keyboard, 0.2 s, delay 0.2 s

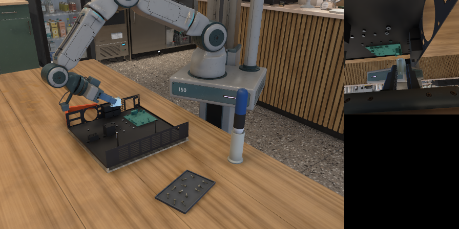R -221 442 1044, 66 57 48, -59 0 81, 17. Base. Camera 1304, 0 43 90, 100 0 0

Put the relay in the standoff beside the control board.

> d1 f13 s3 x17
